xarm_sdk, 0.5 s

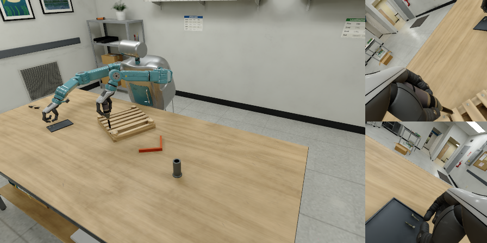R 799 -279 27, 19 11 -97, 95 -28 15, 0, tips 17 37 106, 18 57 108, 6 43 74. L 712 202 183, -8 3 -100, -96 28 9, 25, tips 19 -27 123, 23 -67 124, 6 -67 124. Base. Camera 1487 1179 761, -75 -45 -49, -50 87 -2
right.set_servo_cartesian([799.2, -278.6, 27.5, 171.1, -9.3, 75.2])
right.set_gripper_position(0)
right.move_thumb(17.3, 37.2, 106.4)
right.move_index(18.5, 57.3, 108.3)
right.move_middle(6.4, 43.0, 73.7)
left.set_servo_cartesian([711.6, 201.9, 183.0, 175.0, 0.3, -106.4])
left.set_gripper_position(222)
left.move_thumb(18.6, -27.0, 123.5)
left.move_index(23.5, -67.0, 124.4)
left.move_middle(5.8, -67.2, 123.7)
base.move(0.0, 0.0, 0.0)

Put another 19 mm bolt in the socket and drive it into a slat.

right.set_servo_cartesian([799.2, -278.7, 27.7, 171.1, -9.3, 75.2])
right.move_thumb(17.3, 37.5, 105.9)
right.move_middle(6.3, 43.5, 73.6)
left.set_servo_cartesian([713.1, 201.6, 178.4, 175.1, 0.3, -106.4])
left.set_gripper_position(89)
left.move_thumb(20.2, -59.0, 110.4)
left.move_index(21.1, -51.1, 119.4)
left.move_middle(5.4, -53.1, 117.8)
